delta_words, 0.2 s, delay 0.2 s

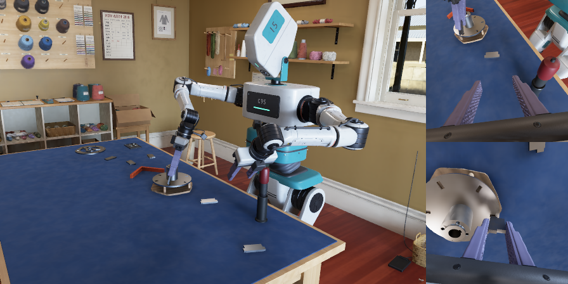R -167 521 1417, -29 95 -13, -5 -15 -99, 33. L 104 415 1117, -25 71 66, 93 0 36, 62. Base. Camera 622, 1 26 97, 100 -3 0

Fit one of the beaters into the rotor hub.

R right 3 down 4 away 2 tipaway 0 close 10 L right 0
